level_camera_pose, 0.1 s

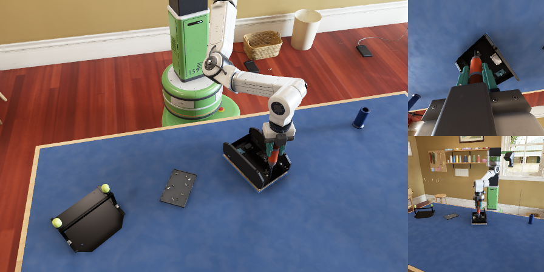R 243 889 707, 3 100 -3, -99 3 -10, 30. Base. Camera 1819, 0 75 66, 100 0 0
R561722427503600497401503490030 B500500500

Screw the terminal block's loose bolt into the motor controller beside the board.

R560723427500600499400500490000
